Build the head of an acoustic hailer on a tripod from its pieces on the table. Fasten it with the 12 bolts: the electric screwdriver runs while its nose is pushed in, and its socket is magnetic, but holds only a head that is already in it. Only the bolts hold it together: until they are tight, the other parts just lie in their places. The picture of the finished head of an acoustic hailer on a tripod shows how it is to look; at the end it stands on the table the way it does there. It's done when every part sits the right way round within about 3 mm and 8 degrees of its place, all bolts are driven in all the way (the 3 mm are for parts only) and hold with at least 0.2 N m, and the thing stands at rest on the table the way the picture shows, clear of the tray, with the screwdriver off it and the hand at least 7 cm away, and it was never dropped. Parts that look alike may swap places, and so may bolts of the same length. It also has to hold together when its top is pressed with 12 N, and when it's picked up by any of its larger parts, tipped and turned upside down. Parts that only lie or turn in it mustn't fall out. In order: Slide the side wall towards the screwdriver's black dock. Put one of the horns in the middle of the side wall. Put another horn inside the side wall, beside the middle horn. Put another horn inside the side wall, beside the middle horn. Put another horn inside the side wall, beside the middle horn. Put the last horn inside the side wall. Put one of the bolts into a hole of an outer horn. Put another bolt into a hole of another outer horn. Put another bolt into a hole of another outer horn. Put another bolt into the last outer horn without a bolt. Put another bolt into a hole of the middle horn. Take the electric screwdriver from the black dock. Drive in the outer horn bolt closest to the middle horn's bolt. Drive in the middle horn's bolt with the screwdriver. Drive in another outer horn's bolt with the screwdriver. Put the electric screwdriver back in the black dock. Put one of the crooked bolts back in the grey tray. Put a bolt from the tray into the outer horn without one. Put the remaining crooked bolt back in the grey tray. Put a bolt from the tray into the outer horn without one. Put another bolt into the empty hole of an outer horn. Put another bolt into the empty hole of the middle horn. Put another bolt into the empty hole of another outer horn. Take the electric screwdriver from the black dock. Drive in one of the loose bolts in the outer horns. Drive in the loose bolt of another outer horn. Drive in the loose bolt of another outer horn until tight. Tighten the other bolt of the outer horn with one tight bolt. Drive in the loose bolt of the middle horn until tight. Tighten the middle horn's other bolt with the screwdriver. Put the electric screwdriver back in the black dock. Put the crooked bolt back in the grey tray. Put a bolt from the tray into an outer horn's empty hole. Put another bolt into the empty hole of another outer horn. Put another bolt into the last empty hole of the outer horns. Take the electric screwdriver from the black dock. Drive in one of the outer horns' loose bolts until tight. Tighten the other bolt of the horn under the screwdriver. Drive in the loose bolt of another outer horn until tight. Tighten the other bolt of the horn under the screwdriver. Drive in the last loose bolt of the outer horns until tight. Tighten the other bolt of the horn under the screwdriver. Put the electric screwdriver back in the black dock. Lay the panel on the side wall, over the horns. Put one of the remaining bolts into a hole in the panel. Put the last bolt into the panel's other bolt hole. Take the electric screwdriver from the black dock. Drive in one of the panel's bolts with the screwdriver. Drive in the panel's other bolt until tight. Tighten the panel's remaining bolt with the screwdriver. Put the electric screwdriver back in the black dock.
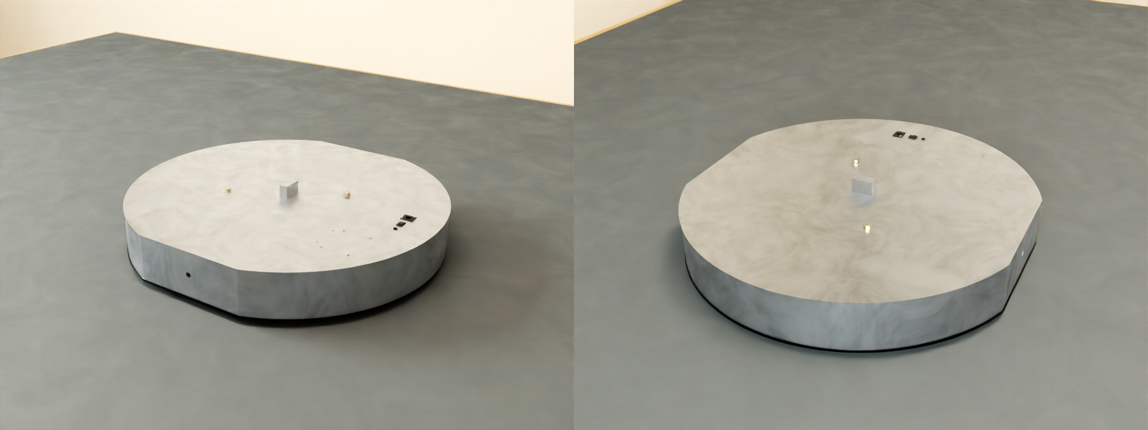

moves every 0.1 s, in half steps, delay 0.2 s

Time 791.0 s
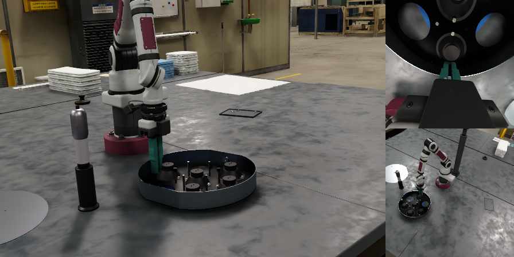C516 R470605527498600499437498422006

R502502498
R502504498
hold
R502502498
hold
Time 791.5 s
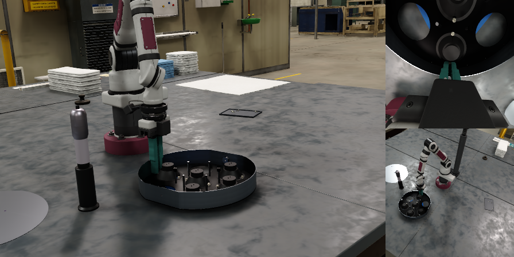C516 R470605527498600499437498422006

hold
R500502500
hold
R500504500
hold
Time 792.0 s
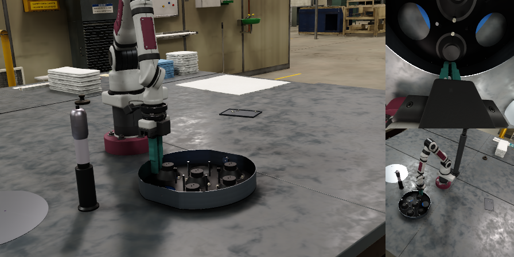C516 R470605527498600499437498422006

hold
R500502500
hold
hold
R500504500
hold
